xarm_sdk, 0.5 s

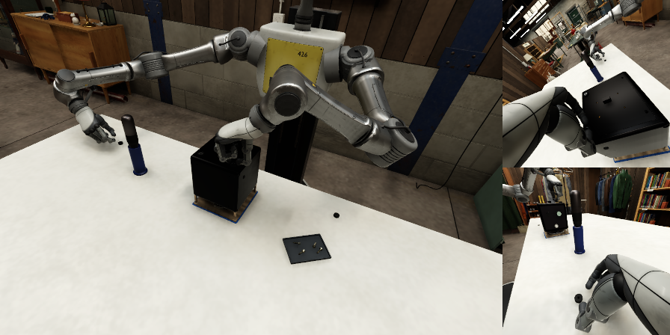R 552 -553 28, -41 40 -82, 71 71 -1, 15, tips 16 29 122, 18 73 123, 7 47 80, -11 43 71. L 652 36 199, 0 0 -100, -26 97 0, 3, tips 17 -37 123, 19 -64 123, 7 -48 70, -11 -46 62. Base. Camera 1117 276 599, -73 -30 -62, -43 90 7
right.set_servo_cartesian([552.1, -553.0, 27.7, -179.3, -35.2, 134.7])
right.set_gripper_position(122)
right.move_thumb(16.1, 28.7, 122.4)
right.move_index(18.0, 72.9, 123.4)
right.move_middle(7.0, 46.8, 80.5)
right.move_ring(-10.6, 43.1, 70.8)
left.set_servo_cartesian([651.9, 36.3, 199.1, 179.9, -0.2, -165.2])
left.set_gripper_position(22)
left.move_thumb(17.5, -37.4, 122.6)
left.move_index(19.0, -64.5, 123.5)
left.move_middle(7.3, -48.1, 69.9)
left.move_ring(-10.8, -45.6, 62.0)
base.move(0.0, 0.0, 0.0)

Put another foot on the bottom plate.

right.set_servo_cartesian([551.9, -553.8, 24.1, -178.9, -35.2, 134.4])
right.set_gripper_position(124)
right.move_thumb(16.3, 28.2, 122.4)
right.move_middle(7.0, 46.8, 80.6)
right.move_ring(-10.6, 43.1, 70.9)
left.set_servo_cartesian([651.6, 36.3, 199.2, 179.9, -0.2, -165.2])
left.set_gripper_position(0)
left.move_thumb(16.5, -42.4, 120.9)
left.move_index(19.0, -59.9, 121.5)
left.move_ring(-10.8, -45.5, 61.4)
